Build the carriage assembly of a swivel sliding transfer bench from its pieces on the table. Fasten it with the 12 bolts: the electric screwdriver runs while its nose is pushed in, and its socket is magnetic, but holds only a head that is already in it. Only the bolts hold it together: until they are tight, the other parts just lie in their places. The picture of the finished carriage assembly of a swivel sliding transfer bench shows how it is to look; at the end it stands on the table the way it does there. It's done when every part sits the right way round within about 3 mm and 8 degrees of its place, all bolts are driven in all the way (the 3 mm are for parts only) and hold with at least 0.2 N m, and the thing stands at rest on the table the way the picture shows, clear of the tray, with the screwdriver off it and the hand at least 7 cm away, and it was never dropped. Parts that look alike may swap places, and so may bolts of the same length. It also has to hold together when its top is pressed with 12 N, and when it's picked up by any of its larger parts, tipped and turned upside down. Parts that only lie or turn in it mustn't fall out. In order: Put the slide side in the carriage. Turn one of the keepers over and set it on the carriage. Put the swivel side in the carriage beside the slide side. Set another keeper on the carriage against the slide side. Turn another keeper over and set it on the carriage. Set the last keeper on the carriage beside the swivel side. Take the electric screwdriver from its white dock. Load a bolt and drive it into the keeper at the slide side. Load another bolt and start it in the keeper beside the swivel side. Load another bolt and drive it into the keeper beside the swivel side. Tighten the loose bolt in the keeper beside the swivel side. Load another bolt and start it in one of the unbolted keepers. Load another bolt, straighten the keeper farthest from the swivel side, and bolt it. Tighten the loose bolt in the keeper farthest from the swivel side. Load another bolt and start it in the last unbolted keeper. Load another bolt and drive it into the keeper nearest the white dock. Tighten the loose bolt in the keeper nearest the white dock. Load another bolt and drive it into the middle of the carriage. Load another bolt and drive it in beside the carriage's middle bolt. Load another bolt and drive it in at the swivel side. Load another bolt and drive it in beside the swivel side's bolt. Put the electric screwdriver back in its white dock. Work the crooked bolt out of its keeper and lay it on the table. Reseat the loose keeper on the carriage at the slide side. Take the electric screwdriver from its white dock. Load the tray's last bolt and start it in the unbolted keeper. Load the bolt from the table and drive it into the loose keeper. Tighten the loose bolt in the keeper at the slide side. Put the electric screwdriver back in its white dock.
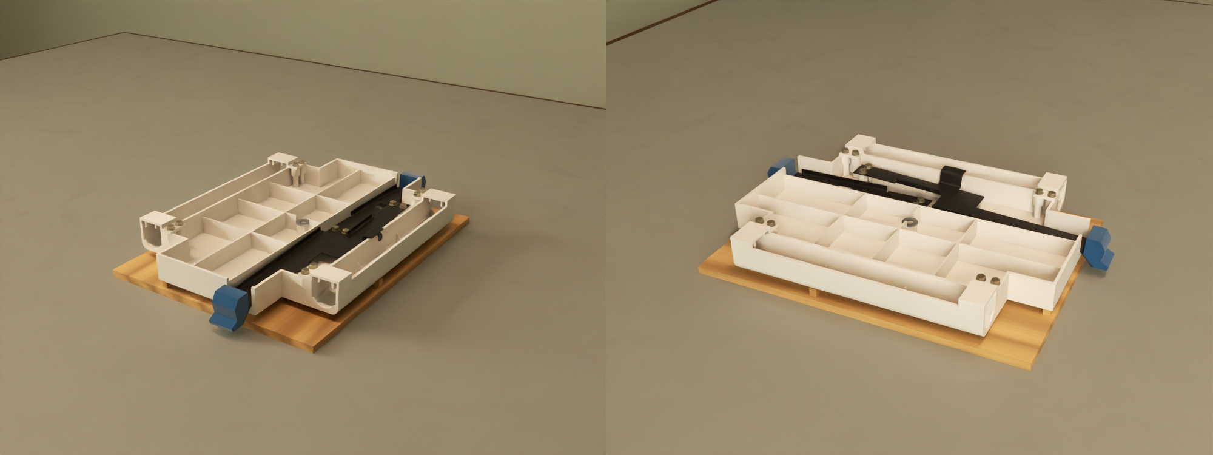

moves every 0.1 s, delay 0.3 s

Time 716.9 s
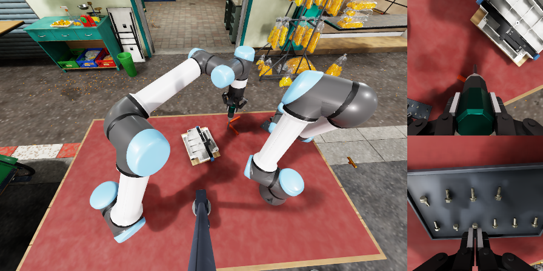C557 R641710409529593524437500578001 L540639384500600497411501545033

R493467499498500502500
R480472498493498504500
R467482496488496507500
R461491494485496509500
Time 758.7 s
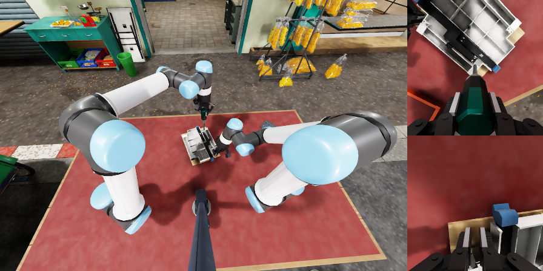C557 R521709350472595489411470465009 L501660397500600497411501545033

L500504500
hold
hold
hold
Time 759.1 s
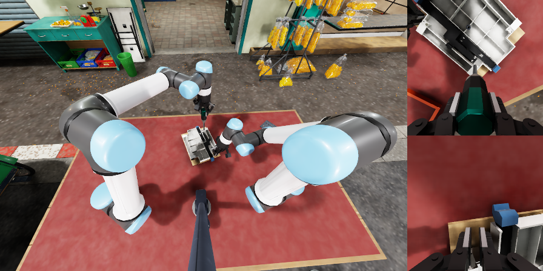C557 R521709350472595489411470465009 L501660397500600497411501545033

hold
hold
hold
hold
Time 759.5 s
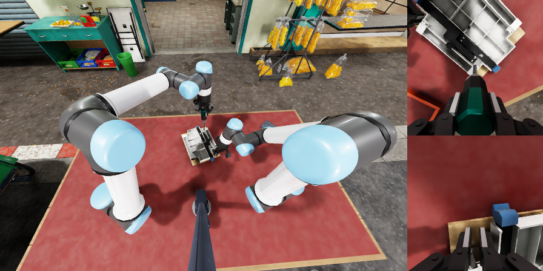C557 R521709350472595489411470465009 L501660397500600497411501545033

hold
L500501500
L500499500
L500499500
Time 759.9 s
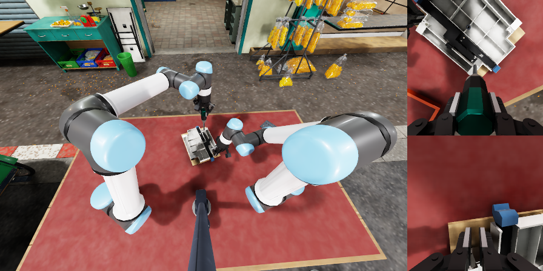C557 R521709350472595489411470465009 L501660397500600497411501545033

hold
hold
hold
hold
